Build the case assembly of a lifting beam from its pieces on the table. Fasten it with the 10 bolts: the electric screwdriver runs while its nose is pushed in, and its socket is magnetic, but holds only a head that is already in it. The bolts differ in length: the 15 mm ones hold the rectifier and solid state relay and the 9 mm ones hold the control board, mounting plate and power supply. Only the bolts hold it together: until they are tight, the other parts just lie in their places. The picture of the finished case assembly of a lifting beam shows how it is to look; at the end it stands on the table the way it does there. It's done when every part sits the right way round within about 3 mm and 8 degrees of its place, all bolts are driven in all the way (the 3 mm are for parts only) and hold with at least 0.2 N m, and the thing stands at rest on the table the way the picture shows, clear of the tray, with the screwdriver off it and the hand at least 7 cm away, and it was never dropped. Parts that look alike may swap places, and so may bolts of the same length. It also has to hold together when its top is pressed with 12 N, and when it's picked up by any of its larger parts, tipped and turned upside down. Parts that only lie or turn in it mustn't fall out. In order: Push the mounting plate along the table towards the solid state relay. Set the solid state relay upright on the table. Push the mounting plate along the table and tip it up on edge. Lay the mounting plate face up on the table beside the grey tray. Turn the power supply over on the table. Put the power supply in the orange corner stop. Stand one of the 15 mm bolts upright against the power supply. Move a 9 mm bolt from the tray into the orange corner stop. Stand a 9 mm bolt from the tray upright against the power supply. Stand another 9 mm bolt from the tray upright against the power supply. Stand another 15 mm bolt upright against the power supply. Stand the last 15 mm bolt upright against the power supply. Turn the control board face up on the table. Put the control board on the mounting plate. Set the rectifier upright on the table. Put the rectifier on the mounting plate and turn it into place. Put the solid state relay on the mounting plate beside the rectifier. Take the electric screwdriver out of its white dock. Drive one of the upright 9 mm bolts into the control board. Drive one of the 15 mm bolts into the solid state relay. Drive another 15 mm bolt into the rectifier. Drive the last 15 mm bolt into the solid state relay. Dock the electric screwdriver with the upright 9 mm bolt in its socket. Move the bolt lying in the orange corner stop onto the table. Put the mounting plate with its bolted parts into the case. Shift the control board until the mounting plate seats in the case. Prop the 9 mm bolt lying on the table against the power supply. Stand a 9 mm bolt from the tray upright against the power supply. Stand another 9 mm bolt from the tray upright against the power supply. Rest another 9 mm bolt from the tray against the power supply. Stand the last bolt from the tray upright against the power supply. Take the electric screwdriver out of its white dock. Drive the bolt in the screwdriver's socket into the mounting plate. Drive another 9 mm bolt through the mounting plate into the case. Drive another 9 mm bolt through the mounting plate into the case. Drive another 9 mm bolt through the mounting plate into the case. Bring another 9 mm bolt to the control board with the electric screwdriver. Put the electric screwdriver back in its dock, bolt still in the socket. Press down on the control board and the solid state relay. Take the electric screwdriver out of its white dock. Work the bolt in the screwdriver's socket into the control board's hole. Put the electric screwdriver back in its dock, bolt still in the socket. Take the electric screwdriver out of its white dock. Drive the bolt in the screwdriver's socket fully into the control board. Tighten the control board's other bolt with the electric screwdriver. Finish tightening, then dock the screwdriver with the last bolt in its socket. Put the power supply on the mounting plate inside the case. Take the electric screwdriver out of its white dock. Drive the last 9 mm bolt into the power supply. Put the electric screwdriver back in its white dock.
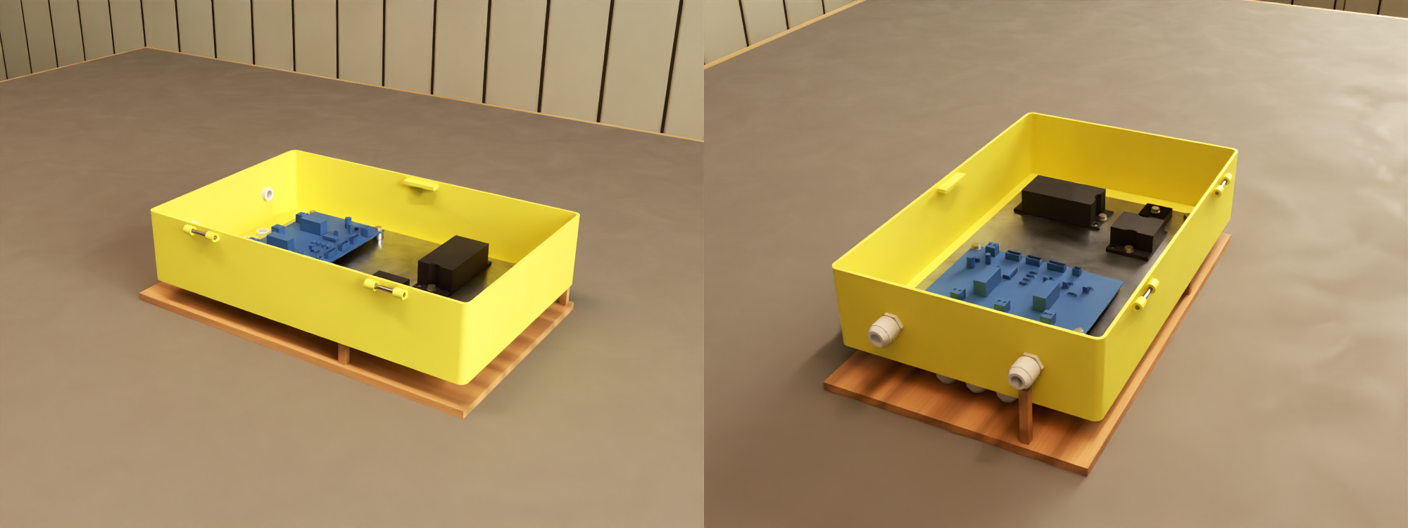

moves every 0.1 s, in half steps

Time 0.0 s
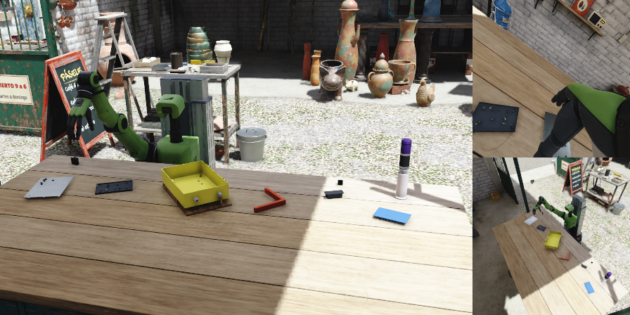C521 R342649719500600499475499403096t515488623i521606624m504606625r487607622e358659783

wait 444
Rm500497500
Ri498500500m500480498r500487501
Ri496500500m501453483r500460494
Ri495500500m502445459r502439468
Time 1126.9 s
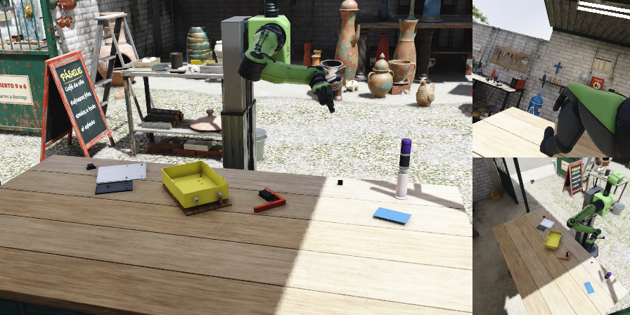C521 R587618668520574436479440423022t517522606i516573608m506543574r490540566e513581691

B571500500
B572500500
B571500500
B569500500
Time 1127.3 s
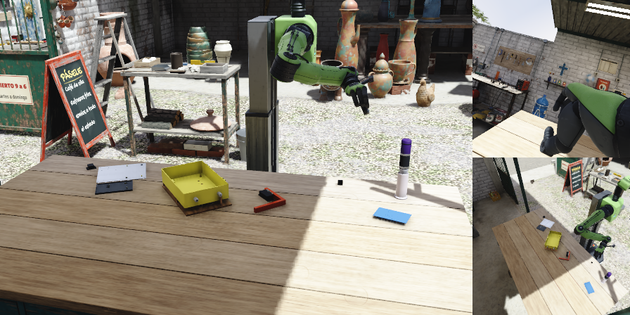C521 R616619660520574436479440423022t517522606i516573608m506543574r490540566e542581683

B565500500
B560500500
B553500500
B545500500
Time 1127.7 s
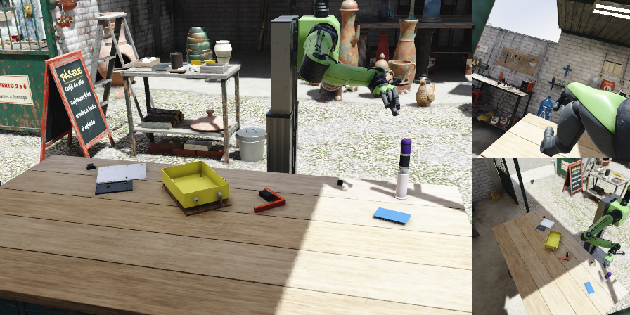C521 R639619654520574436479440423022t517522606i516573608m506543574r490540566e566581677

B536500500
B526500500
B516500500
B506500498
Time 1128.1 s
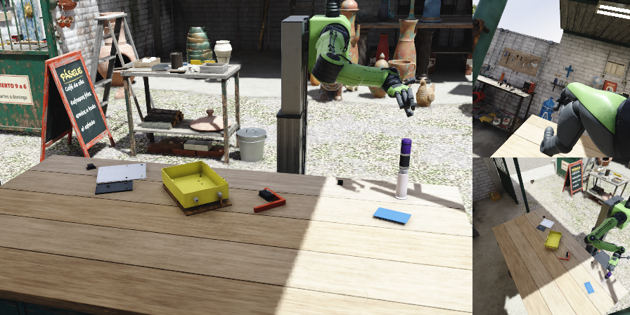C521 R649619651520575436479440423022t517522606i516573608m506543574r490540566e577581674

R489498501499502498500 B500500490
R482504495497506499500 B499500477
R476516482496510500500 B500500461
R473526475496512502500 B500500448
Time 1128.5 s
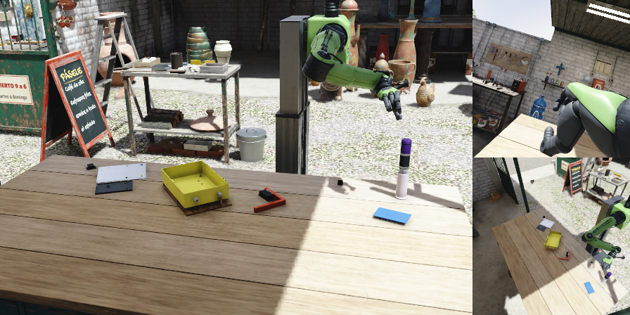C521 R633621645512573433470438428022t517522606i516573608m506543574r490540566e570580674

R470528474496514502500 B500500437
R467526478497514499500 B500500429
R469522486497510499500 B500500424
R477516493498508501500 B500500423
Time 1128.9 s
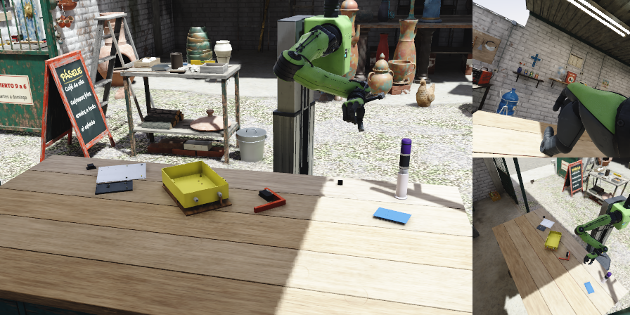C521 R593626637492572431451437440022t517522606i516573608m506543574r490540566e545580681

R488508497 B500500425
R497500499 B500500429
R508494503500498500500 B500500437
R518486505502494499500 B500500447
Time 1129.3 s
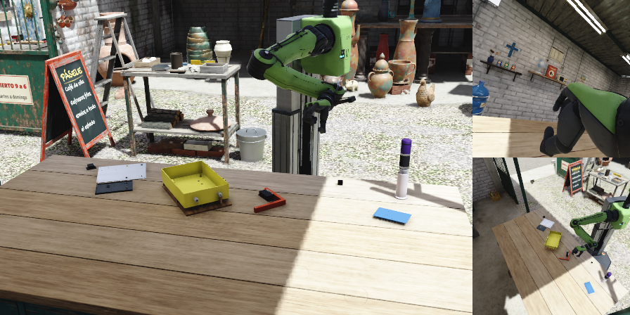C521 R561626640478572434440437451022t517522606i516573608m506543574r490540566e522580693

R529480504502492499500 B500500460
R536476505502490499500 B500500474
R541472507504486498500
R542472509504486498500
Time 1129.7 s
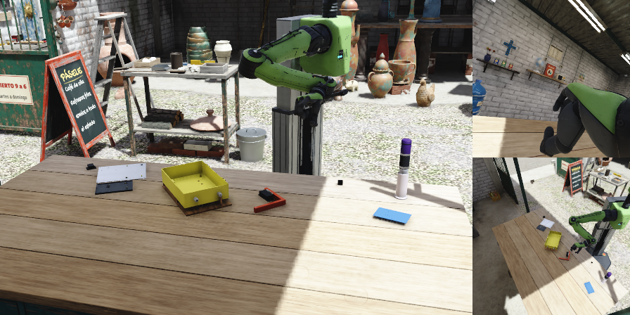C521 R558621643480573435440438449022t517522606i516573608m506543574r490540566e513580699

R535476508504488498500
R521488503501492497500
R508496498
R504500498500498500500
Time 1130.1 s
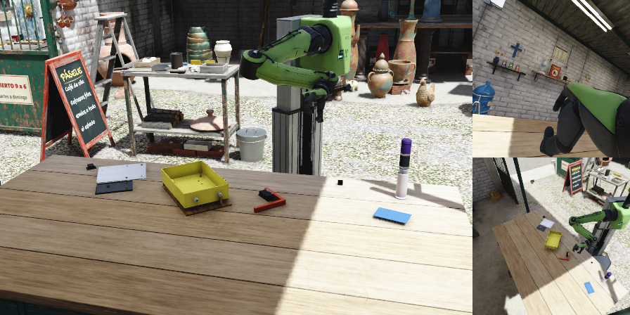C521 R562618644484574435442440445022t517522606i516573608m506543574r490540566e514581699

hold
hold
hold
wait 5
R502502495504498503500
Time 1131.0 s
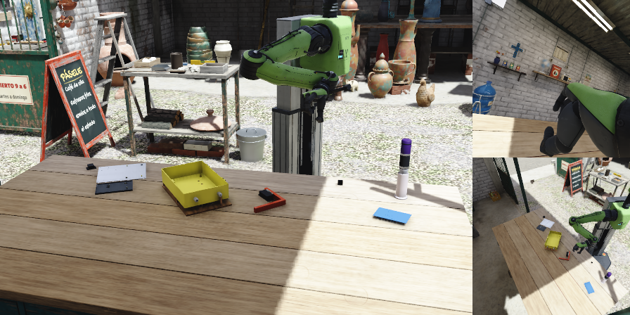C521 R563618643484574435442440445022t517522606i516573608m506543574r490540566e514581699

R505506487510496506500
R507512477516494510500
R510516471519490513500
R515520466520484515500
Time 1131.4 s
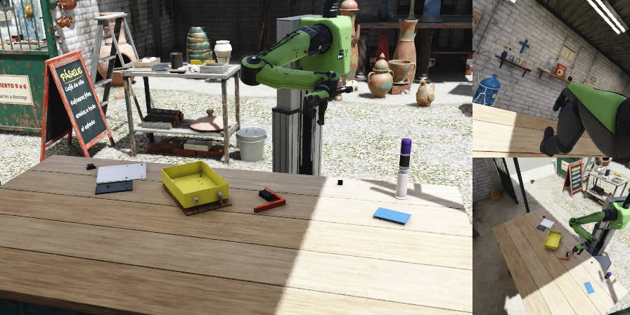C521 R564621640482579442449442437022t517522606i516573608m506543574r490540566e514588701

R519524465521480517500
R524528467522476518500
R528530469519474517500
R530532470516470515500
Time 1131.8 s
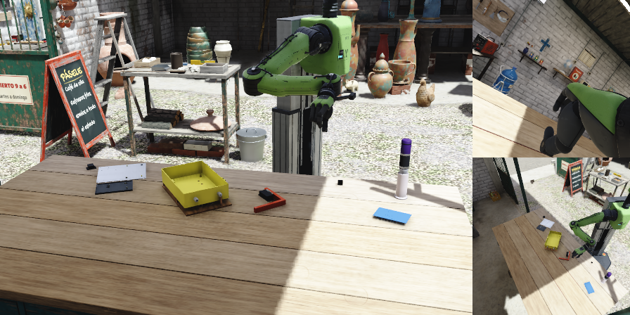C521 R568627633480585452467447421022t517522606i516573608m506543574r490540566e516598702

R532534474513468514500
R534536479510466511500
R536536483506464508500
R540536486504462505500
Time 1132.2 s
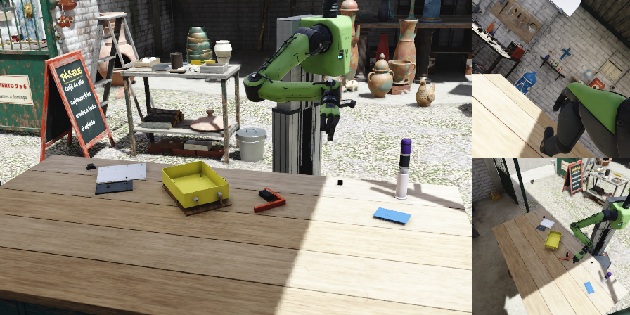C521 R575634628483587454492452413022t517522606i516573608m506543574r490540566e517603704

R542538487504462503500
R547542491504462503500
R552548493504462505500
R558552497503462505500
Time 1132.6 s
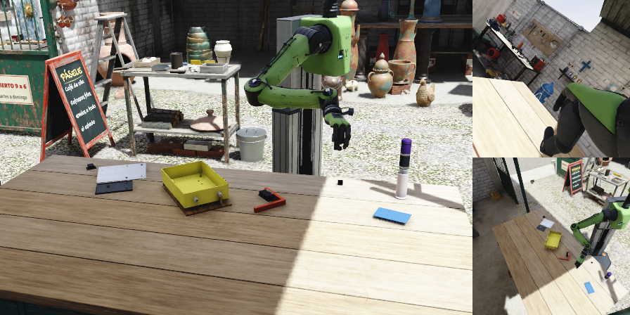C521 R585643626493588453517455413022t517522606i516573608m506543574r490540566e519610707

R564554499501464506500
R567558501499464507500
R569566505497464508500
R570572509494466507500
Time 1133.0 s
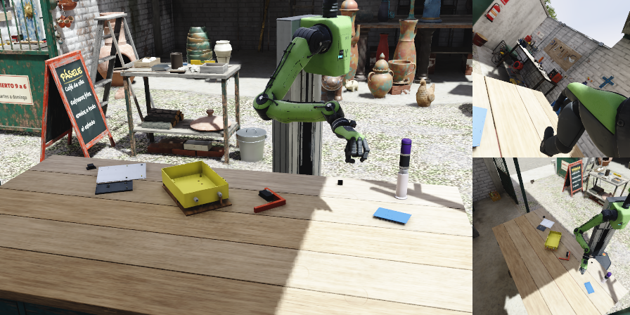C521 R599655627500587451541456420022t517522606i516573608m506543574r490540566e529626713

R571576511494468505500
R567580510491472504500
R561586511491474504500
R547586511493480503500
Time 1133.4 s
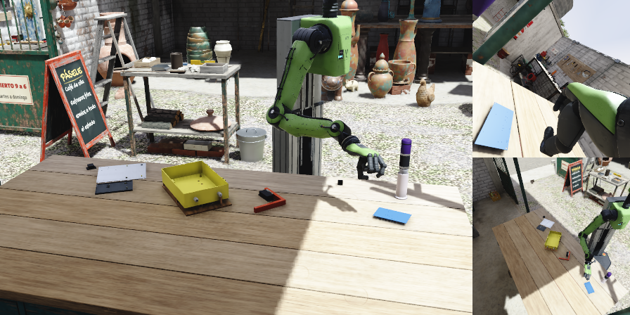C521 R613671628507585447559454433022t517522606i516573608m506543574r490540566e542640721

R536582510495486503500
R523572507497490499500
R513562505497494499500
R506546504
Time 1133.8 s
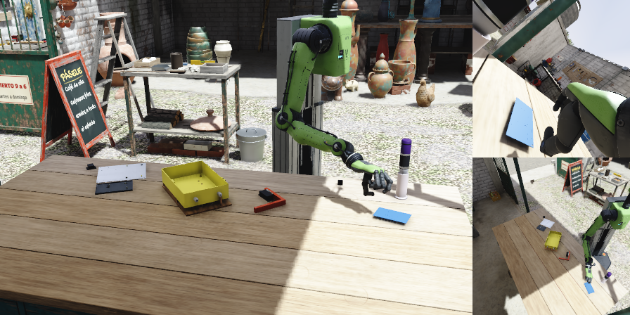C521 R619686630511583446564452440022t517522606i516573608m506543574r490540566e551645725

R504534503500498500500
R502526504
R501520502
R500512500
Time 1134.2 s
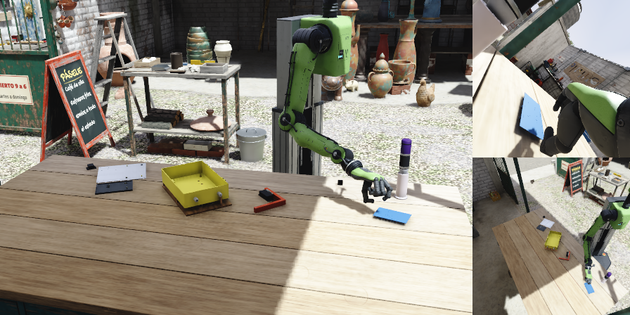C521 R619693630512583446564452440022t517522606i516573608m506543574r490540566e554646726

R500504500
hold
hold
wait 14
R503504496501502502500
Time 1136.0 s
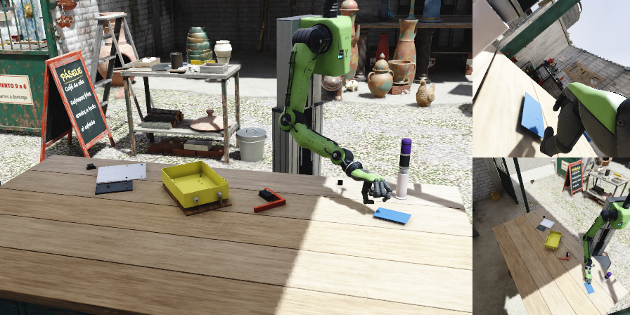C521 R619693630512583446564452440022t517522606i516573608m506543574r490540566e554646726

R506512493504502505500
R506520495504502505500
R504526498
R500526500
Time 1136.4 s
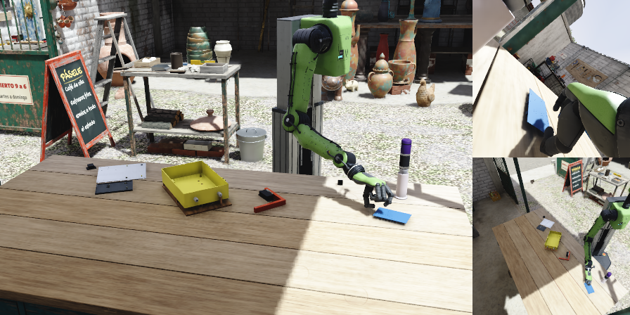C521 R620698629509585448565455439022t517522606i516573608m506543574r490540566e557646725

R500522500
R500518500
R500514500
R500512500
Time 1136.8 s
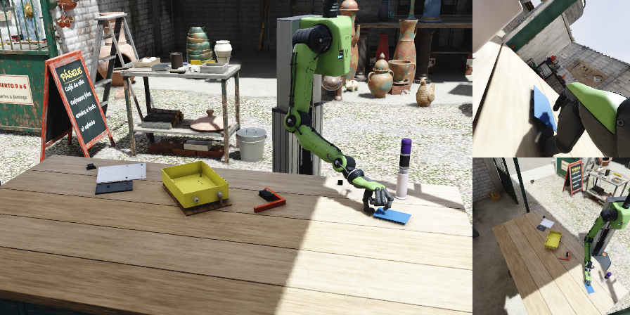C521 R620701629509585448565455439022t517522606i516573608m506543574r490540566e559647725

R500508500
R500508500
Rt501499500
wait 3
Rt502498500
hold
R498506496t503498501
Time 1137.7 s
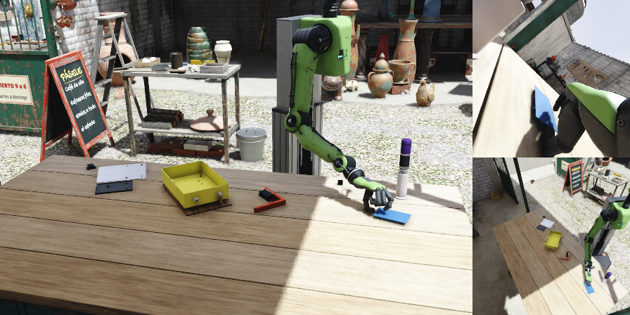C521 R620701629509585448565455439021t515522606i516573608m506543574r490540566e560647725

R502506495
R504506494
R506506493t504499500
R506506493
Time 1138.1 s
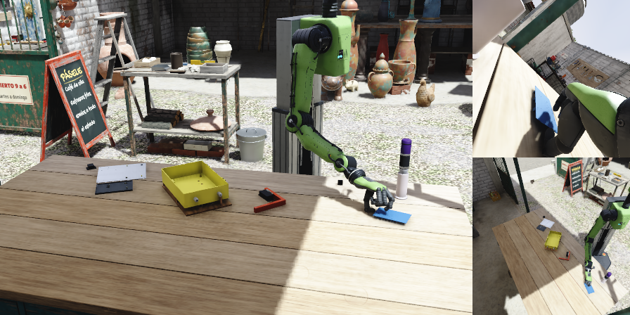C521 R621701629509585448565455439023t515520607i516573608m506543574r490540566e561647725

R506506490t505500500
R505506491
R505504491t505500500
R503504492
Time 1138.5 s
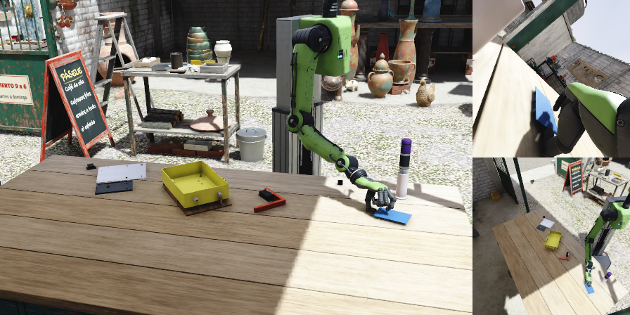C521 R622701629509585448565456439023t516520607i516573608m506543574r490540566e562647724

R505504491t505501500
R503502492
R503502492
R500500491
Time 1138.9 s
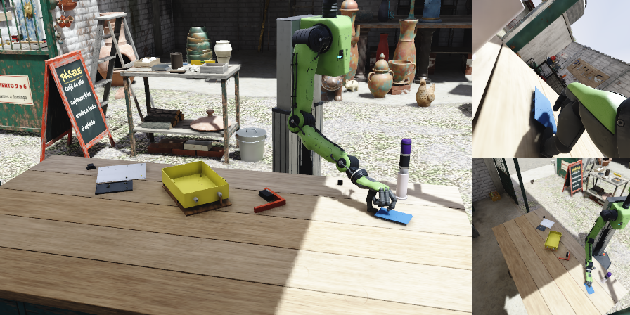C521 R623701628509585448565456439023t518520607i516573608m506543574r490540566e563647724

R501500493t502502499
R501500493
R502500495
R502498495500500500500t500502500
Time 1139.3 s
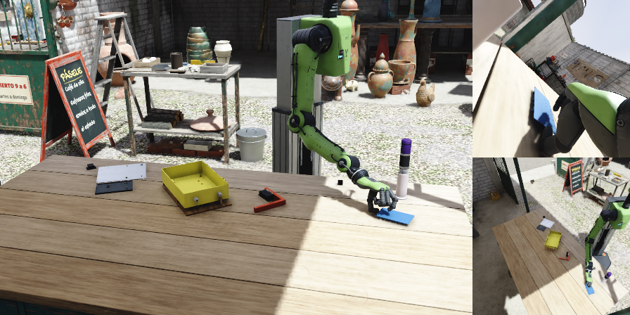C521 R623701627509585448565455438022t519521606i516573608m506543574r490540566e563646724

hold
R501496497t499501500
R501496497t498500500
R501494497t498499500
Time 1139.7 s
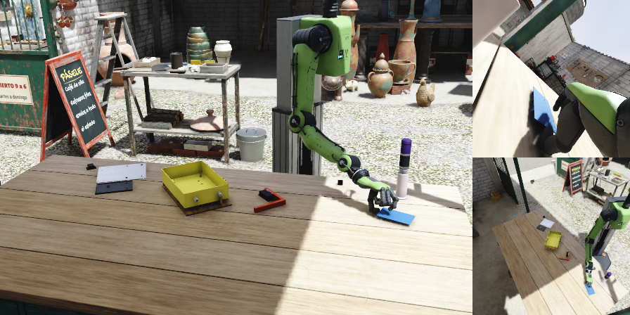C521 R624700627509585448565455438021t518522606i516573608m506543574r490540566e563646723

R503492496
R504490498500500500500
R504488498
R504488498
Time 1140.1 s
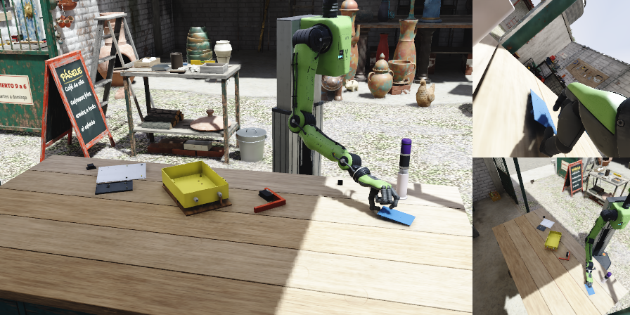C521 R624698626508585447565455438022t517521606i516573608m506543574r490540566e563646723

R504488498
R504486498
R505484496500500500500
R503488496
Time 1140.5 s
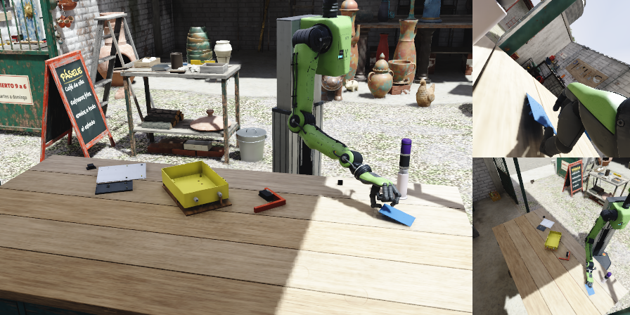C521 R625695626508585447565455438022t517521606i516573608m506543574r490540566e563646723

hold
hold
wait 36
R504494498501500502500
R509484496500500504500
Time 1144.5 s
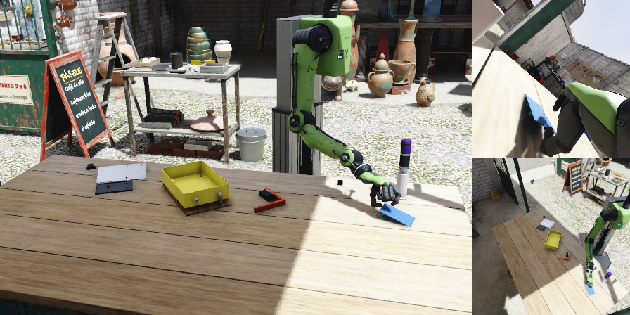C521 R625695626508585447565456438022t517521606i516573608m506543574r490540566e563646723

R518470491501500506500
R523462487503502505500
R527460483503504507500
R526464481507504510500
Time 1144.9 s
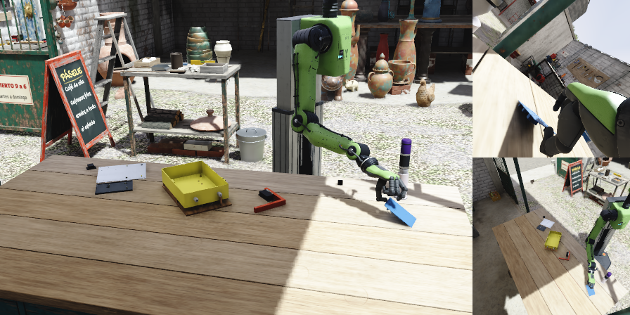C521 R629688623503586448566459437022t517521606i516573608m506543574r490540566e567645720

R525470482510504511500
R522478485513506514500
R520484486516506515500
R520486486516504515500
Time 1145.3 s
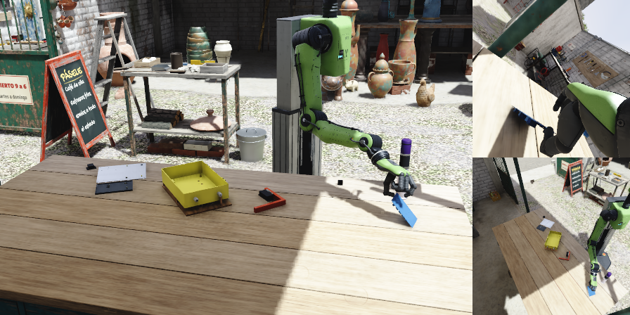C521 R633683620493590456567471431022t517521606i516573608m506543574r490540566e575642715

R520488486516502515500
R522490485516502515500
R524494484518502514500
R524500486517500512500
